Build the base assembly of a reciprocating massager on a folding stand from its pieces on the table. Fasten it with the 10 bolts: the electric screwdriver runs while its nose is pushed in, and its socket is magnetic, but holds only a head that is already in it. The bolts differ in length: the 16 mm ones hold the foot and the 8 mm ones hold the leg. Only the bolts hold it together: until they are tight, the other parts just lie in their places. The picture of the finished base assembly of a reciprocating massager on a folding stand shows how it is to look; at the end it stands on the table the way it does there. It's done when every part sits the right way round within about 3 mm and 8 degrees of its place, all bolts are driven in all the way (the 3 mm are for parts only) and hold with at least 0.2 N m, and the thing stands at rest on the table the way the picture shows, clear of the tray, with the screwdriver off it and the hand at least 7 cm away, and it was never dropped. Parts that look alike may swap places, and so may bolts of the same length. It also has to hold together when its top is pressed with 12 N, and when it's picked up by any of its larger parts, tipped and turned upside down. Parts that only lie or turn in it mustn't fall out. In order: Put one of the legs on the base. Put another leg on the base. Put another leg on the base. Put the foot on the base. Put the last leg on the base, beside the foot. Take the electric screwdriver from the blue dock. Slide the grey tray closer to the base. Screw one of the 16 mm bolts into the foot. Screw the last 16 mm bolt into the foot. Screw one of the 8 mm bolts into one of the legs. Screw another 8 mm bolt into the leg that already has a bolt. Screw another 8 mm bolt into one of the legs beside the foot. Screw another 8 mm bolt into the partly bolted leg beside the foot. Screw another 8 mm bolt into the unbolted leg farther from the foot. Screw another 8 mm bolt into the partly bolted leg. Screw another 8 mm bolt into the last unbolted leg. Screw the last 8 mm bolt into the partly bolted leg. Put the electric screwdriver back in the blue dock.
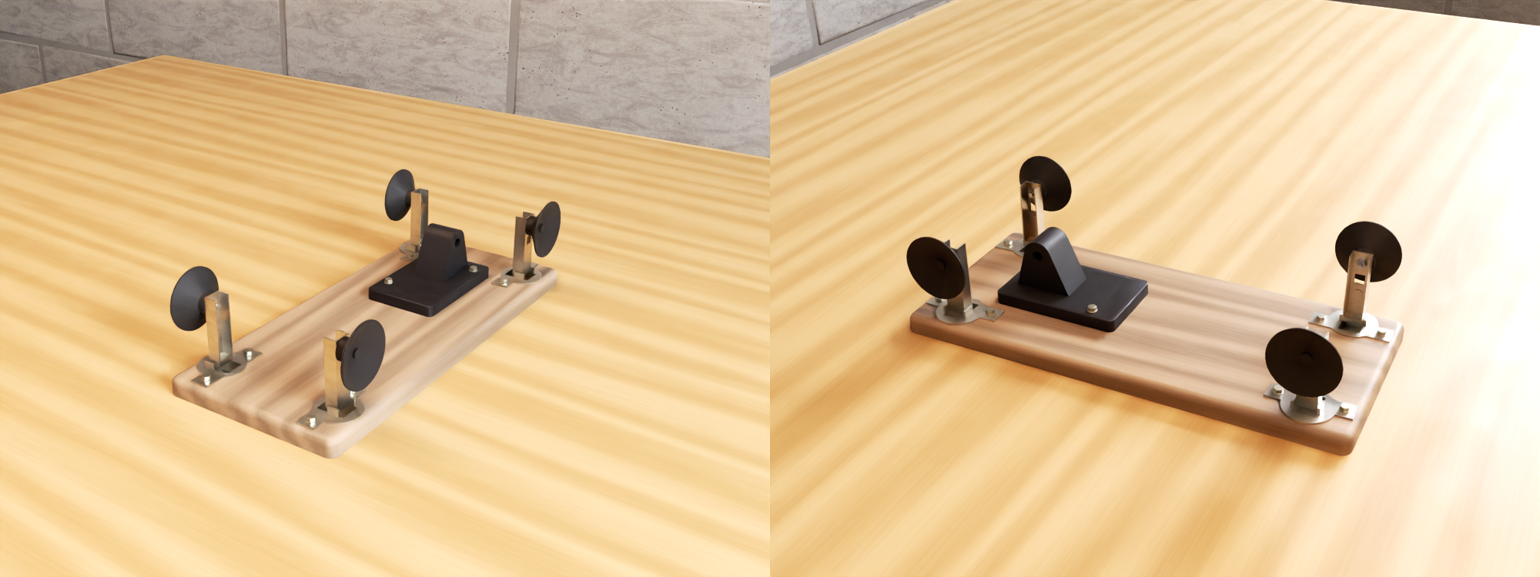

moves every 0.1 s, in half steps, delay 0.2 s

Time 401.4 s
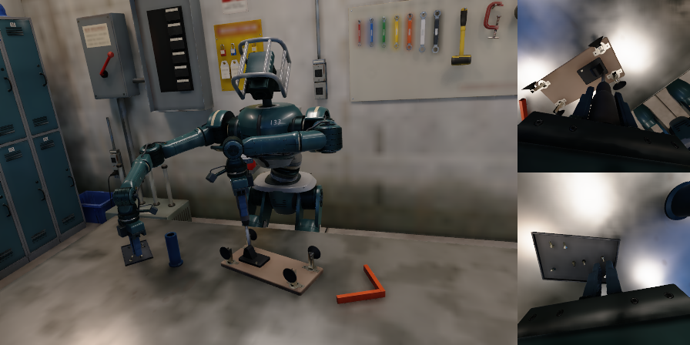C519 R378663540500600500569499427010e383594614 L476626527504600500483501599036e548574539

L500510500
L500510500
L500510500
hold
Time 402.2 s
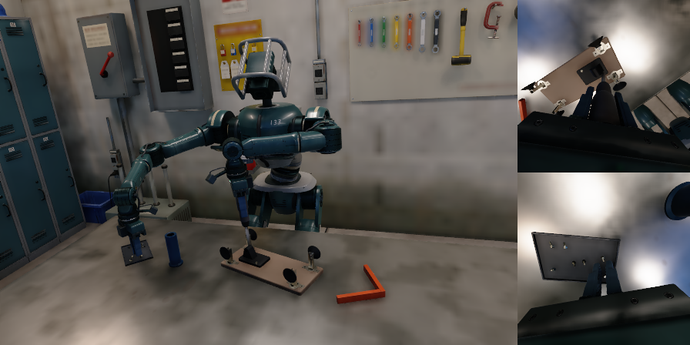C519 R378663540500600500569499427010e383594614 L476627527505600500483501599036e547574539

L500508500
hold
hold
hold
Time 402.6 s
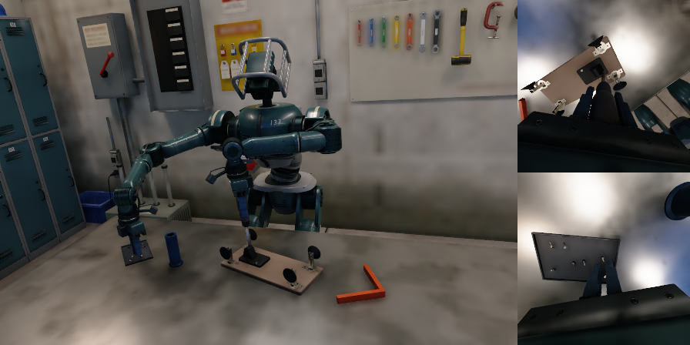C519 R378663540500600500569499427010e383594614 L476627527505600500483501599036e547574539

hold
hold
hold
hold
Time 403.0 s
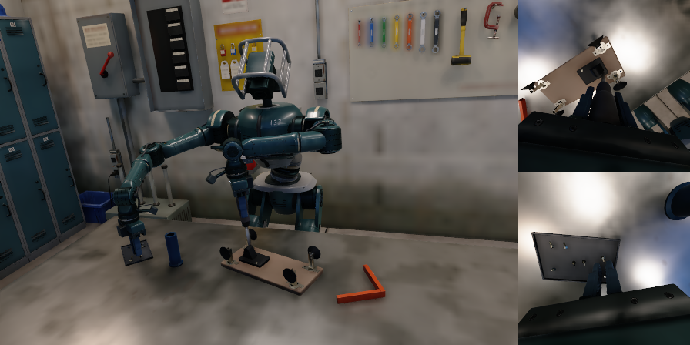C519 R378663540500600500569499427010e383594614 L476627527505600500483501599036e547574539

hold
hold
hold
hold
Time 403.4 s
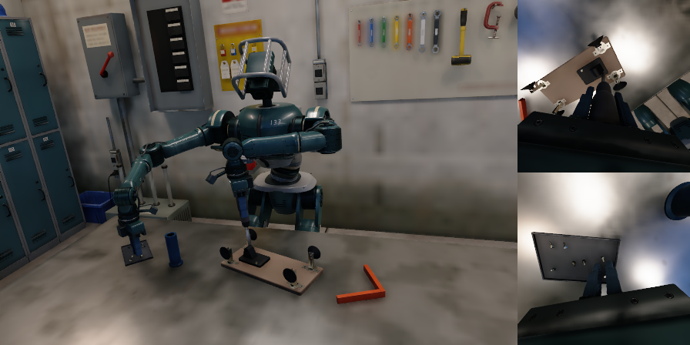C519 R378663540500600500569499427010e383594614 L476627527505600500483501599036e547574539

hold
hold
hold
hold
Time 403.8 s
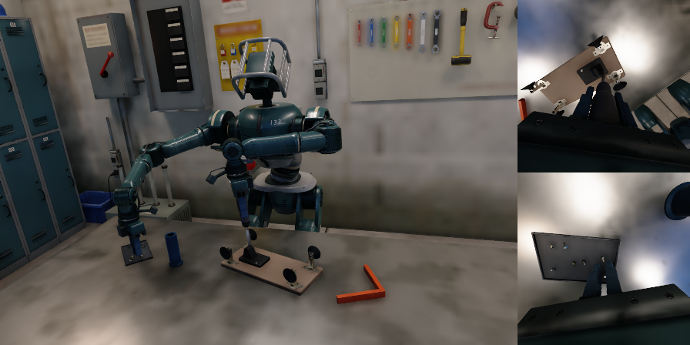C519 R378663540500600500569499427010e383594614 L476627527505600500483501599036e547574539

hold
hold
hold
hold
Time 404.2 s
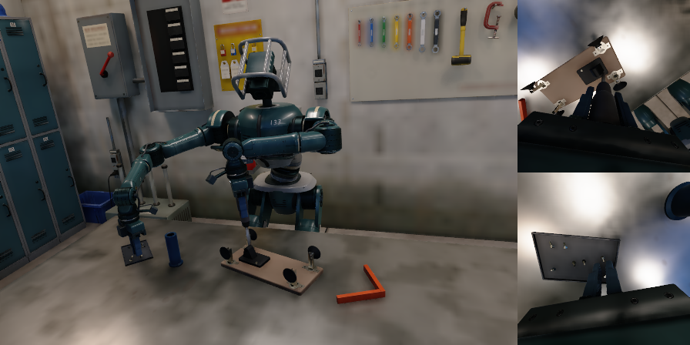C519 R378663540500600500569499427010e383594614 L476627527505600500483501599036e547574539

hold
hold
hold
hold
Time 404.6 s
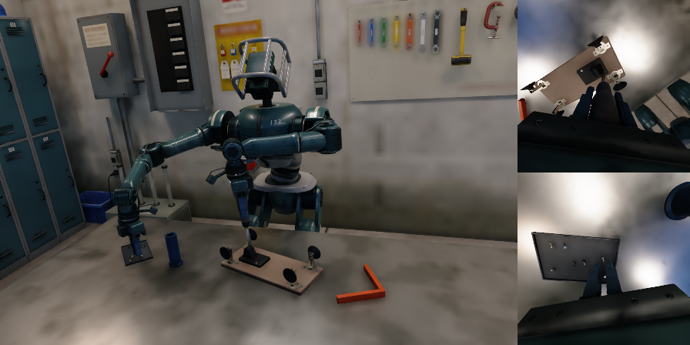C519 R378663540500600500569499427010e383594614 L476627527505600500483501599036e547574539

hold
hold
hold
hold
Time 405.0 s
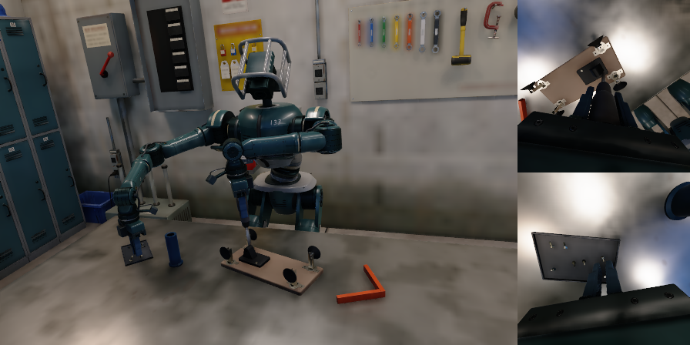C519 R378663540500600500569499427010e383594614 L476627527505600500483501599036e547574539

hold
hold
hold
hold
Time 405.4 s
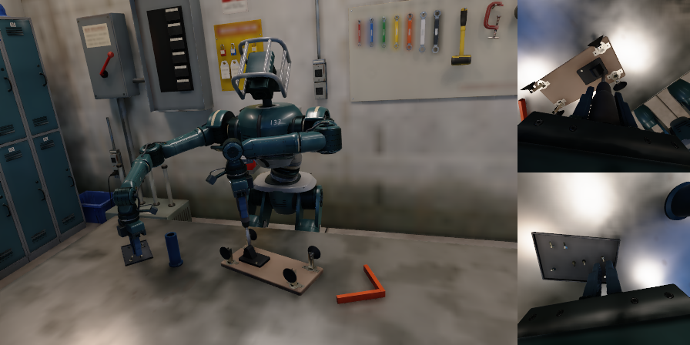C519 R378663540500600500569499427010e383594614 L476627527505600500483501599036e547574539

hold
hold
hold
hold
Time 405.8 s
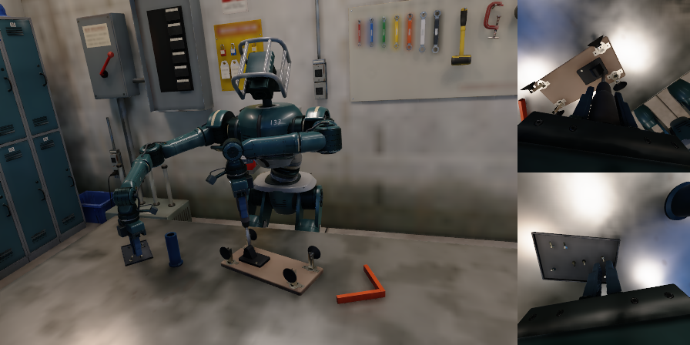C519 R378663540500600500569499427010e383594614 L476627527505600500483501599036e547574539

hold
L503506500
L504508499501500502500
L504508499
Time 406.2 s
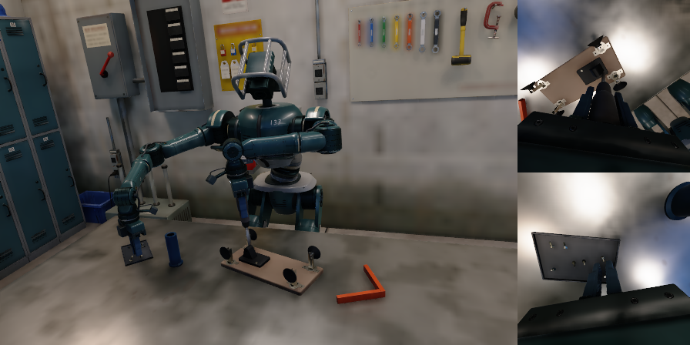C519 R378663540500600500569499427010e383594614 L476627527505600500483501599036e547574539

L503506500501500502500
L504508502498500501500
hold
L503508500500500500500
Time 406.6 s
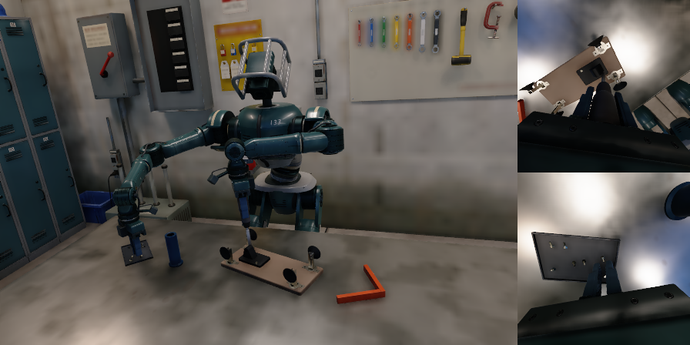C519 R378663540500600500569499427010e383594614 L477627526503600500483500599036e549575538

L503506500501500502500
L504506499
L503506500501500502500
L503506500
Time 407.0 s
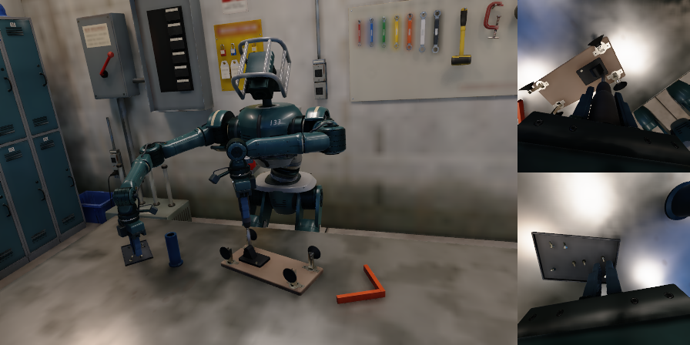C519 R378663540500600500569499427010e383594614 L477628527502600500483501598036e551575538

L503506500500500500500
L506508500500500503500
hold
hold
